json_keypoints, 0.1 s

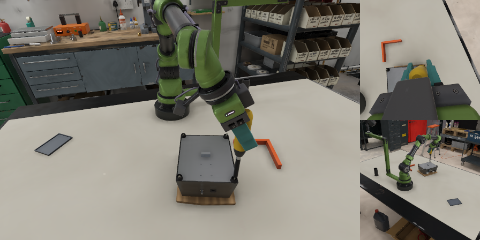R 527 75 230, 11 49 -86, 98 -21 0, 35. Camera 825 -128 505, -82 16 -56, 22 97 -4
{"arm": {"points": [513.7, 15.4, 334.1, 499.7, 80.3, 230.4, 553.4, 68.8, 230.6]}}

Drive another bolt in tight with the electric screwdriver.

{"arm": {"points": [513.6, 14.9, 334.2, 516.8, 76.0, 230.5, 536.3, 71.8, 230.5]}}
